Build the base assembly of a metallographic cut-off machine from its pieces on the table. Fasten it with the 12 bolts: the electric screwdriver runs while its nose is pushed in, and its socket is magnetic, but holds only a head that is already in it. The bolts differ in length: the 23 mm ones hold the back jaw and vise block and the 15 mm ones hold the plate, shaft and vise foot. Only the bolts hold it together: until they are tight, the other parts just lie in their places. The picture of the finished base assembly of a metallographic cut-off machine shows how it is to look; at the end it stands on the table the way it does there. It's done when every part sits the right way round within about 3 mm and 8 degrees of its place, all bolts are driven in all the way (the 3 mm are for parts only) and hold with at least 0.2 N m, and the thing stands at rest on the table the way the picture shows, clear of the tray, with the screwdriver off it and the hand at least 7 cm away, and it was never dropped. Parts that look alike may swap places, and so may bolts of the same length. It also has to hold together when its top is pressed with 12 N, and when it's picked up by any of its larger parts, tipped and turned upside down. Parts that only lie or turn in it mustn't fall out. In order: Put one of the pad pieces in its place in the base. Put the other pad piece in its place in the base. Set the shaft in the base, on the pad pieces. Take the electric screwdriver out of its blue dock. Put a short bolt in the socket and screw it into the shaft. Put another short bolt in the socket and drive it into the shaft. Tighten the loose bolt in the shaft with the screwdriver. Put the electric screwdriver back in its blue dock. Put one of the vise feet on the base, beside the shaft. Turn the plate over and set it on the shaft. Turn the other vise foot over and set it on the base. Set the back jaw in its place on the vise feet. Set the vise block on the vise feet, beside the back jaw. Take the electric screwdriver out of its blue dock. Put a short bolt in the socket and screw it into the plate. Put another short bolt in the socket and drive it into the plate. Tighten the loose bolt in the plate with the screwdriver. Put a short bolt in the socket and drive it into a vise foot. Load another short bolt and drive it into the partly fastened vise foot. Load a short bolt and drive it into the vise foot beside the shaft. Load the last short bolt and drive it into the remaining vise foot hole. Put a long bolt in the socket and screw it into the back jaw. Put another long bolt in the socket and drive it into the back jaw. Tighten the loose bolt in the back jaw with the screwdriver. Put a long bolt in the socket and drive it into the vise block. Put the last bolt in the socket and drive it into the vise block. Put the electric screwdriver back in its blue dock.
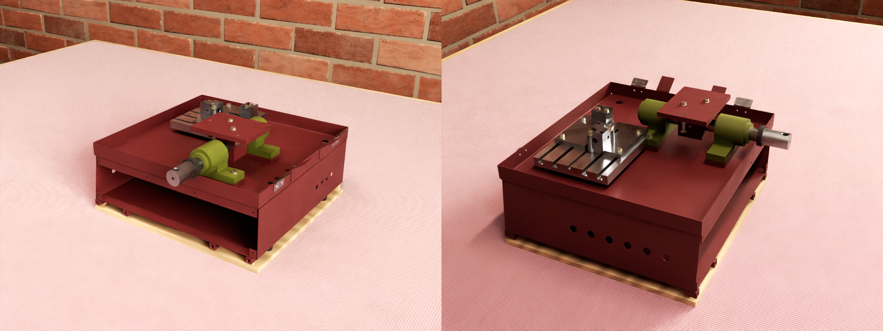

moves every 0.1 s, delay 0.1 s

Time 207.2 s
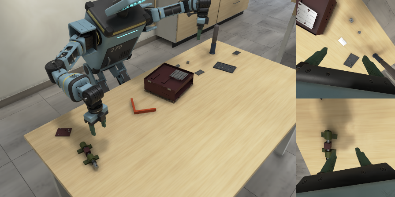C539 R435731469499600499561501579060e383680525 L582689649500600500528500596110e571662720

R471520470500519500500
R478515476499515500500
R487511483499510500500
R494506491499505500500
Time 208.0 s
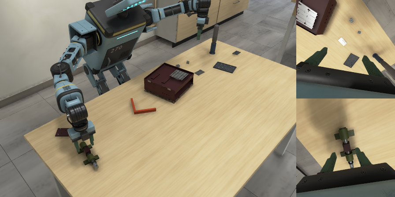C539 R422741454499600499584501555060e388682524 L582689649500600500528500596110e571663720

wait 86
R500501500500500500482
R502504501
R503508502501500500482
R503511502
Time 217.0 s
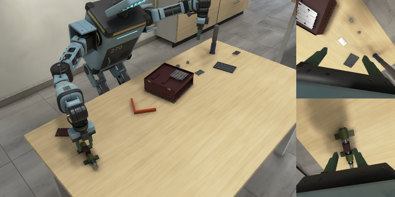C539 R422742454499600499584501555041e388682524 L582689649500600500528500596110e571663720

R502512501
R501508500
R501503500
hold
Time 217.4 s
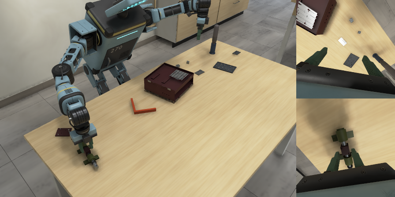C539 R423746455499600500584501555036e390684524 L582689649500600500528500596110e571663720

R500500500
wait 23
R500501500
R500506500
R500512501
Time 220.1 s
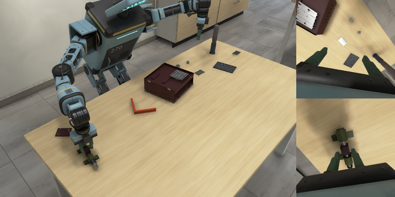C539 R423746455499600500584501555036e390685524 L582689649500600500528500596110e571663720

R500514501
R500513500
R500509500
R500507501
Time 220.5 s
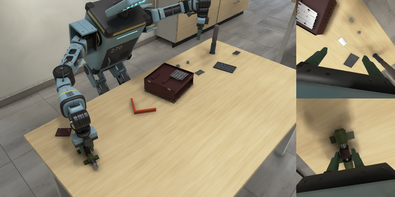C539 R423752455499600500584501555036e390687524 L582689649500600500528500596110e571663720

R500504500
R499502500
hold
R500500500
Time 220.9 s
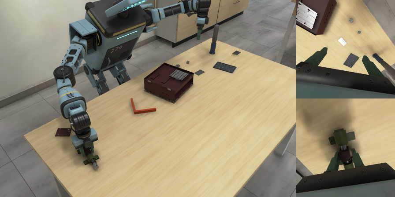C539 R423754455499600500584501555036e391688524 L582689649500600500528500596110e571663720

R500500500500500500464
hold
hold
hold
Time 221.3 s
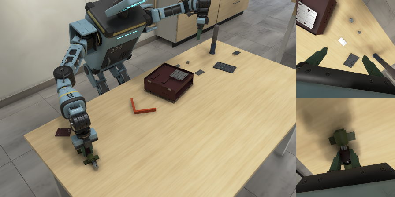C539 R423754455499600500584500555025e390688524 L582689649500600500528500596110e571663720

hold
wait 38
R500498500
R501489501500499501500
R503476503500497500500
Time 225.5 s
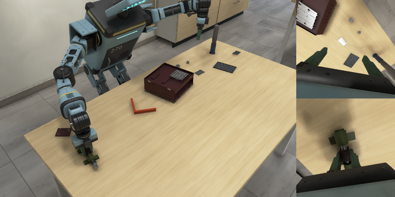C539 R423754455500600500584500555025e390688524 L582689649500600500528500596110e571663720

R509463512499491499500
R514460523500484500500
R521467535500476500500e477486504
R526476543500471500500
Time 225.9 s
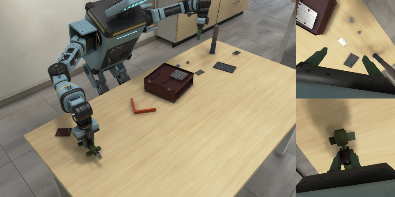C539 R426741461499600499575501566025e384683525 L582689649500600500528500596110e571663720

R530482545501469500500
R532483542501469500500
R532482541501468499500
R532481541501468499500e503494498
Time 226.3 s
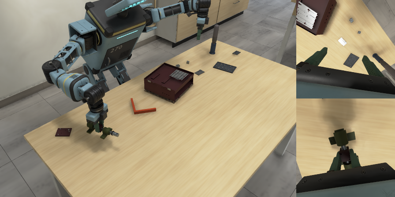C539 R439733479499600499539501592025e378680526 L582689649499600500528500596110e571663720

R531482544501468500500 Le500501500
R531482547500468500500
R531483546500468499500
R530490545501467500500
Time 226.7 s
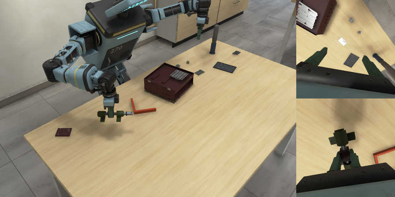C539 R452725497500600499492501600025e380677526 L582688649500600500528500596110e571663720

R530491544501467500500
R529492545501467500500
R529494545501467500500
R529495545501467500500
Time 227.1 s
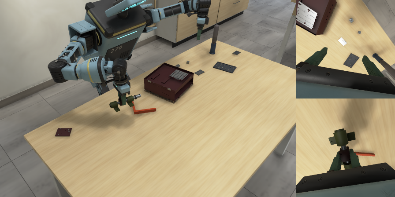C539 R465722517500600500445500584025e388677524 L582689649500600500528500596110e571663720

R530496545500467499500e531499498
R530498545500467499500
R532498545501468500500
R533498545501468500500e544499502
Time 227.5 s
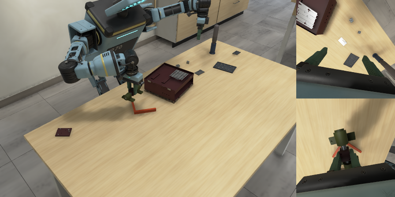C539 R477720537500600500412501547025e402677523 L582689649500600500528500596110e571662720

R533495545500467499500
R531494546500467500500
R531493547501468500500
R531495548501468500500e546496515
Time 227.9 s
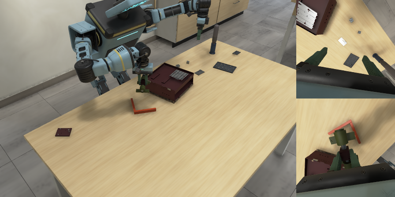C539 R491719556500600500400500499025e422677525 L582689649500600500528500596110e571663720

R531495548500467499500
R532495548500467499500
R530496546501468500500e544496525
R528497543501469500500
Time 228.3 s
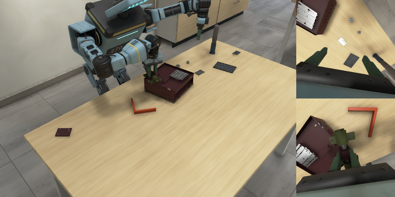C539 R505718577500600500413500451025e443676533 L582689649500600500528500596110e571663720

R523504535500474499500
R518511527500480499500
R511514515501488500500
R504513505
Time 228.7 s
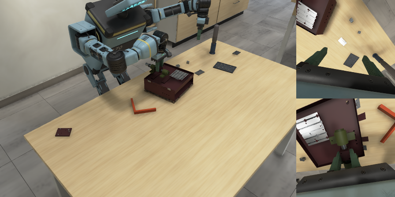C539 R515720593500600501439500421025e457677544 L582689649500600500528500596110e571663720

R500509500
R500505499
R500502500
R499501500
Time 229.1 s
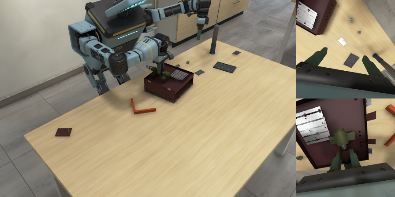C539 R517725595500600501442501419025e458679545 L582689649500600500528500596110e571663720

hold
hold
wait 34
R500497500
R501496500
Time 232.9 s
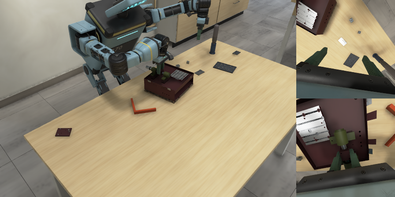C539 R516726594500600501442501419025e458680544 L582689649500600500528500596110e571663720

R501496500
R500497500500500501500
R500497500
hold
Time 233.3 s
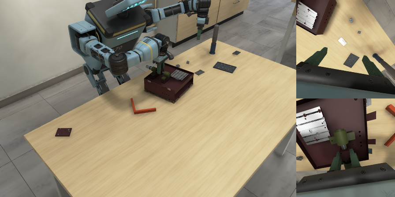C539 R517725594499600501442500419025e458679545 L582689649500600500528500596110e571663720

hold
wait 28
R500499500
R500501500
R500504501
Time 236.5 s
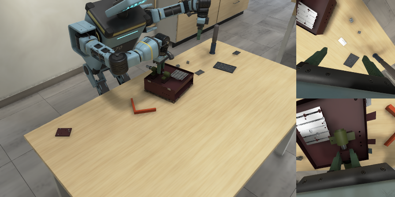C539 R517725594499600501442500419025e458679545 L582689649500600500528500596110e571663720

R501505501
R501505501
R500505500e499500500
R500505501
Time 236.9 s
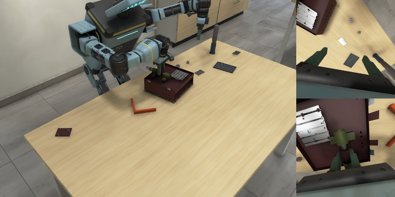C539 R517728595499600501442500419025e459681545 L582689649499600500528500596110e571663720

R500504501
R499506501
R500505501
R500505500
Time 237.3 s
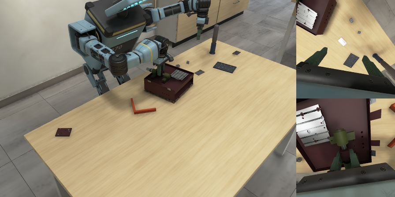C539 R517729595501600502441502419024e458681545 L582689649500600500528500596110e571663720

R500506500
hold
R499506499
R499505499500500502500
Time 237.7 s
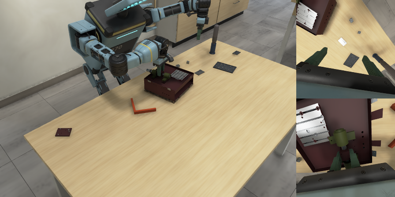C539 R517729595500600502442502419024e458681545 L582689649500600500528500596110e571663720

R499506499
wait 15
R499503499
R499496499
R499491500
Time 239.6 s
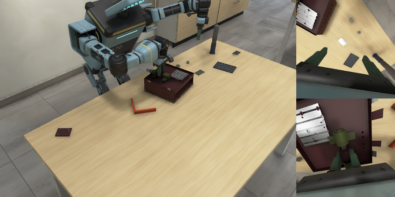C539 R517729595501600502442502419025e458682545 L582689649500600500528500596110e571663720

R500488500
R500489500
R499491499
R499494499
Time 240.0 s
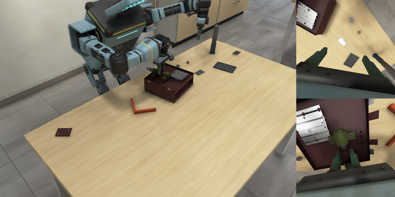C539 R517726595499600502442501419025e459680545 L582689649500600500528500596110e571663720

R499496499
hold
hold
hold
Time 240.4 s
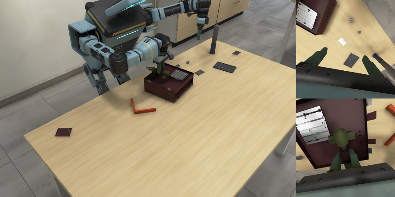C539 R517725595499600502442501419025e458679545 L582689649500600500528500596110e571663720

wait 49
R499499500503500505500
R499500500506500509500
R500502500505500506500
R500503500
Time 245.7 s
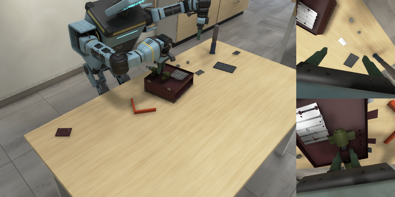C539 R516725594491599507442500419025e459680546 L582689649500600500528500596110e571663720

R500504501500500500500
R500505501
R500505501
R500504501
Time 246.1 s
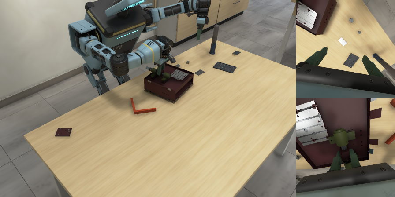C539 R516728595491599507442500419025e459682546 L582689649500600500528500596110e571663720

R500503501
R500503501
R501502501
R501501501
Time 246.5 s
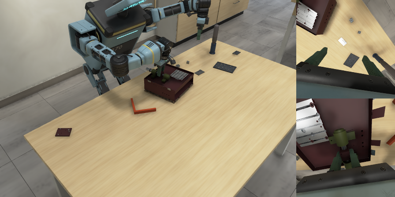C539 R516730595490599507442500419025e459683546 L582689649500600500528500596110e571663720

hold
R500500500
R500500500
R501501500
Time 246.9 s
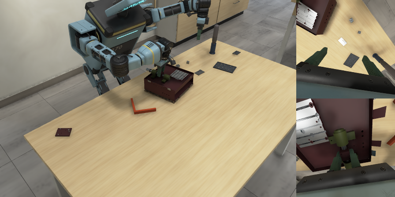C539 R517731595490599507442500419025e459683546 L582689649500600500528500596110e571663720

hold
R501500501
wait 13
R501500501500500500515
R500502501500500500504
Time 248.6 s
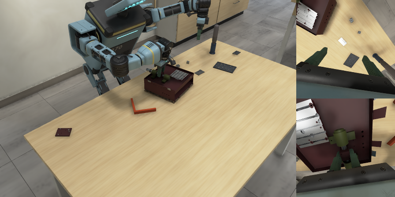C539 R517731595491599507441500419025e459684546 L582689649500600500528500596110e571663720

R500502501
R500497500e501495500
R501489499501500501506
R502482499
